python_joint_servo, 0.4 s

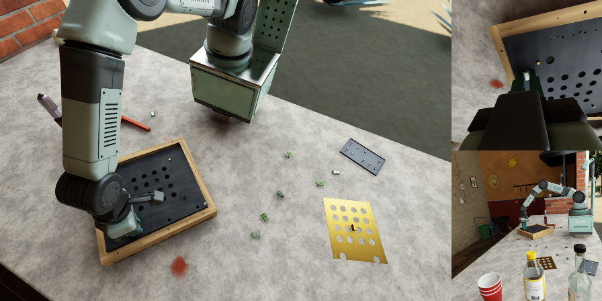R joints 6 62 13 79 -14 39 48, 584 -1 81, 4 5 -100, -61 -79 -7, 15. Camera 604 231 644, -51 -19 -84, -44 89 6
arm.servo_j([0.112, 1.075, 0.234, 1.376, -0.240, 0.682, 0.839])
arm.gripper.move(0.015)

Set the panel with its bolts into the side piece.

arm.servo_j([0.088, 1.109, 0.216, 1.327, -0.246, 0.725, 0.851])
arm.gripper.move(0.000)
